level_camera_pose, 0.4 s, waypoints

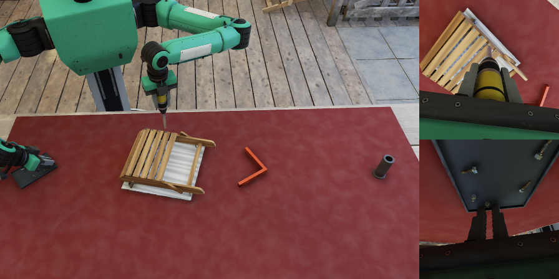R -621 1118 808, 36 81 45, -78 0 63, 10. L -166 893 906, 0 100 0, 92 0 39, 34. Base. Camera 1136, 1 77 64, 100 -1 0
R345779452536581545422500563010 L459723477500600500592500539034 B500500500

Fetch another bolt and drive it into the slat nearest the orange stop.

R345780452536582546422499563009 L459723477500600500592500539000
